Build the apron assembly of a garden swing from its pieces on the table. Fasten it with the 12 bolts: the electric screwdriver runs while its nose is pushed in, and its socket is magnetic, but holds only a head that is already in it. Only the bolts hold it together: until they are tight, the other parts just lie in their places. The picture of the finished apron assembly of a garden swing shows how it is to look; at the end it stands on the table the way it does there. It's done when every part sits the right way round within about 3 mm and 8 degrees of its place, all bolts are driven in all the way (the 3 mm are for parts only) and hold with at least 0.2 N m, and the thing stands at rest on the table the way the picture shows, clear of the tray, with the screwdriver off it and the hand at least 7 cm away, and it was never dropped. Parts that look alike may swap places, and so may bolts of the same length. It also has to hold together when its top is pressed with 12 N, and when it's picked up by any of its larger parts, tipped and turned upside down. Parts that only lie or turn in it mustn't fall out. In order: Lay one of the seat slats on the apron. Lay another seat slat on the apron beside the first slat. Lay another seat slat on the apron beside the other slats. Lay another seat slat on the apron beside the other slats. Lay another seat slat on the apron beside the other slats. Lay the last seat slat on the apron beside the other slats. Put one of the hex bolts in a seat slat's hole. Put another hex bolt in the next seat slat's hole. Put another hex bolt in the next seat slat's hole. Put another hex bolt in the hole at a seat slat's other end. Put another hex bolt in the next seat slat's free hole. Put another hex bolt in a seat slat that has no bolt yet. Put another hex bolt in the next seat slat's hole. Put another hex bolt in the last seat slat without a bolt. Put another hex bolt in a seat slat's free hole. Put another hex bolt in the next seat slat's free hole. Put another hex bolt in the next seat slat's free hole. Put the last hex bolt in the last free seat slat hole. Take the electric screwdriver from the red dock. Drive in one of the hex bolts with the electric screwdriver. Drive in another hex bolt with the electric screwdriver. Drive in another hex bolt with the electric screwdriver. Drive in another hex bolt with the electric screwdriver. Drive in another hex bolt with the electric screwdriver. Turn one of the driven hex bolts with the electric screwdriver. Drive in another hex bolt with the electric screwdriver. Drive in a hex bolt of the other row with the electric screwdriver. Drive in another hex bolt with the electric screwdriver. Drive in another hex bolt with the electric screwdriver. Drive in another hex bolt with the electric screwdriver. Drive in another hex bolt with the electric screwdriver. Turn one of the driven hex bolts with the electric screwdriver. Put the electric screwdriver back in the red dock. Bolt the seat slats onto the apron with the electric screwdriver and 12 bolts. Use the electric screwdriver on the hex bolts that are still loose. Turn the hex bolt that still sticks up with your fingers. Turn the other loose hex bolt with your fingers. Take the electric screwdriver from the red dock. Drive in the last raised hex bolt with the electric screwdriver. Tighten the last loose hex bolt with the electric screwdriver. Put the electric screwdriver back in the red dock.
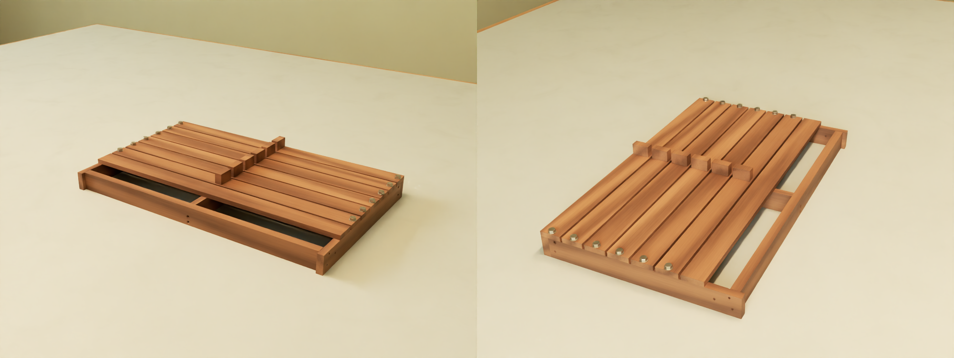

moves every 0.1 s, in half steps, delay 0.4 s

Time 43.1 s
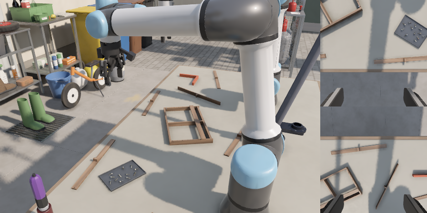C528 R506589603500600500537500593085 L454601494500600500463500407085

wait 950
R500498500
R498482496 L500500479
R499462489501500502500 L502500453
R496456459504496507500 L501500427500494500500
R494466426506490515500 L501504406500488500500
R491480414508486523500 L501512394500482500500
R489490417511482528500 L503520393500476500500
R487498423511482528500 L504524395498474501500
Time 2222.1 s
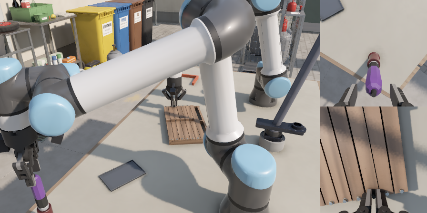C528 R516663564501600500401501512006 L417616383499600501521501402050

L500492500
hold
hold
hold
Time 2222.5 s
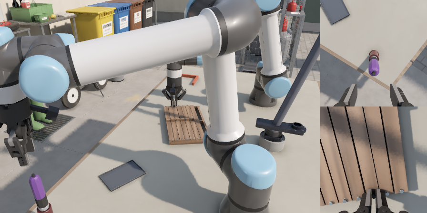C528 R516663564501600500401501512006 L417603383499600501521501402050

hold
hold
hold
hold
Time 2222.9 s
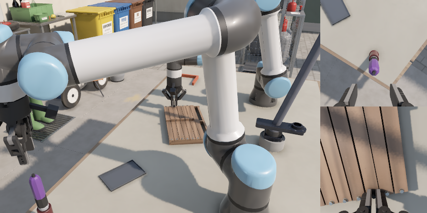C528 R516663564501600500401501512006 L417603383499600501521501402050

hold
hold
hold
hold
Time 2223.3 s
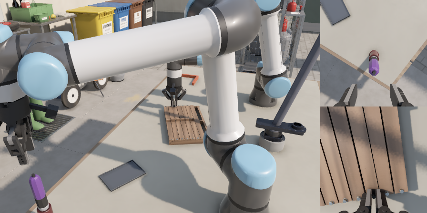C528 R516663564501600500401501512006 L417603383499600501521501402050

hold
hold
hold
hold
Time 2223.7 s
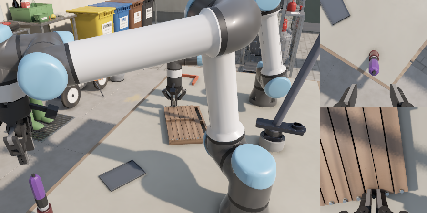C528 R516663564501600500401501512006 L417603383499600501521501402050

hold
hold
hold
hold
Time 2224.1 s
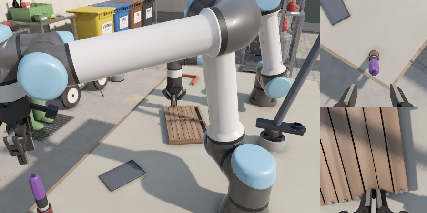C528 R516663564501600500401501512006 L417603383499600501521501402050

hold
hold
hold
hold
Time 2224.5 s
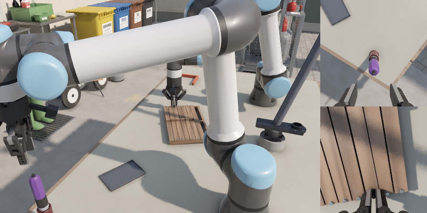C528 R516663564501600500401501512006 L417603383499600501521501402050

hold
hold
hold
hold
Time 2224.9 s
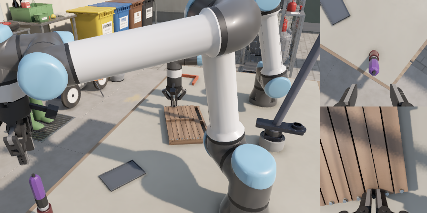C528 R516663564501600500401501512006 L417603383499600501521501402050

hold
hold
hold
hold
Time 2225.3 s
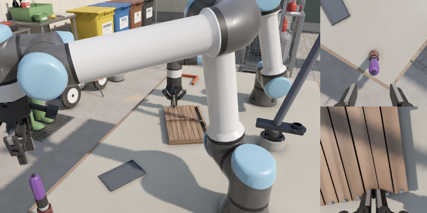C528 R516663564501600500401501512006 L417603383499600501521501402050

hold
hold
hold
hold
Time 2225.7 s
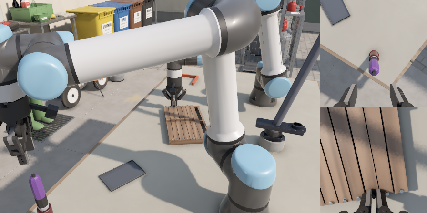C528 R516663564501600500401501512006 L417603383499600501521501402050

hold
hold
hold
hold
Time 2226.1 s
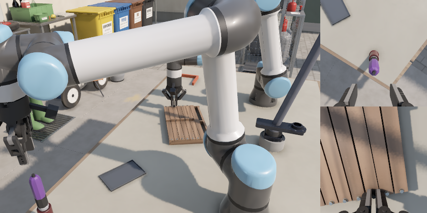C528 R516663564501600500401501512006 L417603383499600501521501402050

hold
hold
hold
hold
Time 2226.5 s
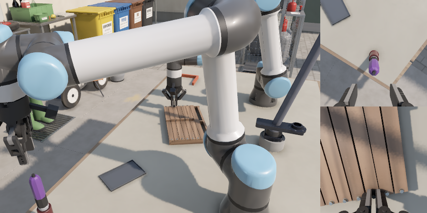C528 R516663564501600500401501512006 L417603383499600501521501402050

hold
hold
hold
hold
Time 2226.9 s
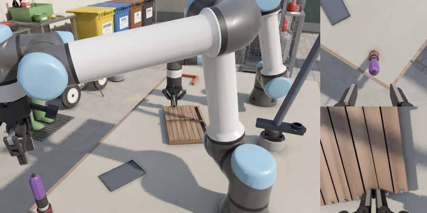C528 R516663564501600500401501512006 L417603383499600501521501402050

hold
hold
L502492504
L508474511
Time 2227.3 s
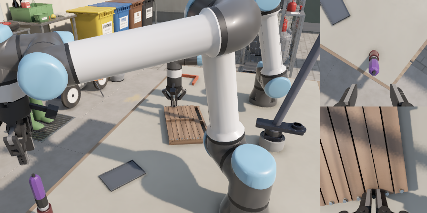C528 R516663564501600500401501512006 L417603383499600501521501402050

L524466530498502501500
L546482559499506503500
L560498581498508505500
L565506585498510508500
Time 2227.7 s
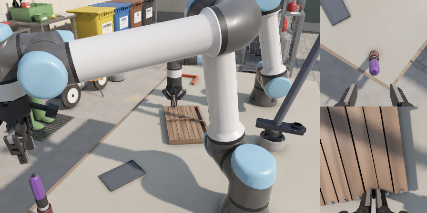C528 R516663564501600500401501512006 L418600384499600501521501402050

L564510584499514510500
L565514585499518510500
L563516586500518512500
L562520584501518513500
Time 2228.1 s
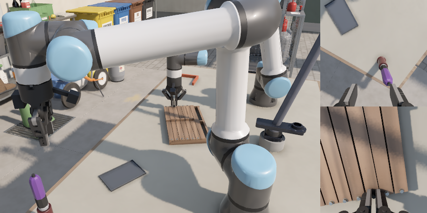C528 R516663564501600500401501512006 L429599400495600500515500401050

L561522585501518513500
L560522584500518512500
L561522583502518512460
L562522580502518512460
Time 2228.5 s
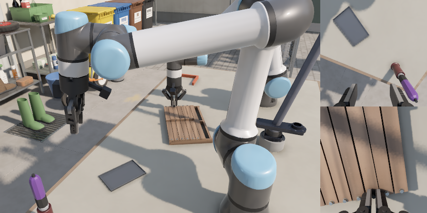C528 R516663564501600500401501512006 L443602418486599500502500400050

L563522582502518512466
L566524583502518512500
L565524581504518511500
L561524583504518511500
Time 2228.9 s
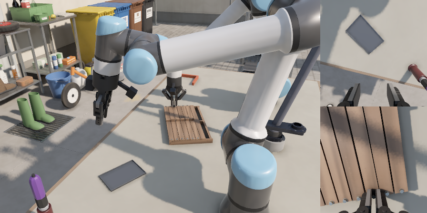C528 R516663564501600500401501512006 L457607436477597503488500401011

L561524585505518513500
L565526585505520513500
L564526584506520511500
L561526583506518511500
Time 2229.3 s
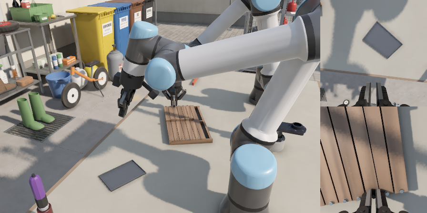C528 R516663564501600500401501512006 L471612454468595508475499403008

L560528581507518512500
L559528582507518512500
L559528582508520510500
L559528579508520510500
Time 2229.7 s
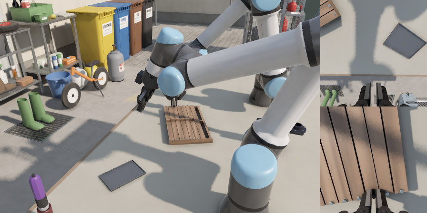C528 R516663564501600500401501512006 L485618473461591515462499408008

L564528579508518511500
L563528582508518511500
L564530584508520510500
L562532584509520509500
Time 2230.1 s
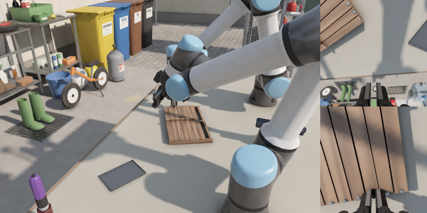C528 R516663564501600500401501512006 L498624490456587525449499414008

L561530583510518510500
L558528580510518510500
L558530580509520509500
L558532580511520508500
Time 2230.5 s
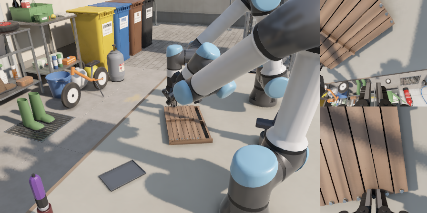C528 R516663564501600500401501512006 L512630508454581536438499421008

L557536578511518508500
L559542579511516508500
L556546574507512505500
L551550568506510503500
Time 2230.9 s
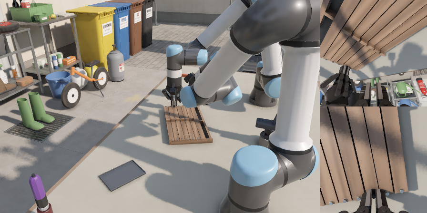C528 R516663564501600500401501512006 L525636525454575547428499430008

L538552552
L521554530
L507542512
L497522504
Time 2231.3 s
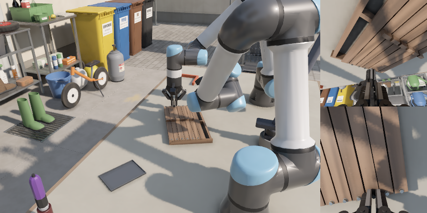C528 R516663564501600500401501512006 L538645541455571555422499437008

hold
L498502501
L500502500
hold
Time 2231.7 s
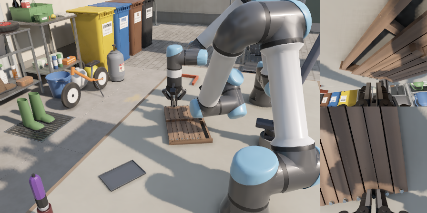C528 R516663564501600500401501512006 L541654545455570556422500438008

hold
hold
hold
hold
